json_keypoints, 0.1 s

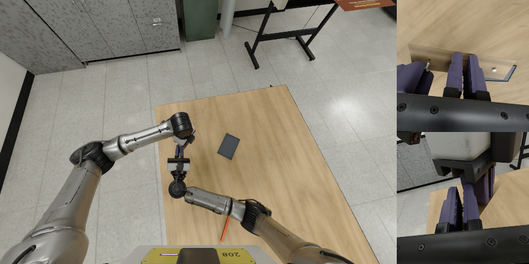R 385 85 983, 100 -1 3, -1 -100 1, 6. L 431 61 963, -1 0 -100, 82 -58 0, 7. Base. Head 0 69. Camera 216 0 1613, 37 0 -93, 0 -100 0
{"right": {"points": [265.0, 85.3, 978.8, 385.0, 97.9, 982.5, 384.9, 71.6, 982.8]}, "left": {"points": [431.7, 61.8, 1083.1, 441.6, 53.6, 963.0, 419.9, 69.0, 963.1]}, "base": [0.0, 0.0, 0.000], "head": [0.000, 1.196]}

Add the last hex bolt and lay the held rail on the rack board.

{"right": {"points": [265.5, 86.3, 977.3, 385.5, 98.9, 980.9, 385.4, 72.6, 981.5]}, "left": {"points": [431.7, 61.9, 1083.2, 438.9, 55.5, 963.1, 422.6, 67.1, 963.2]}}
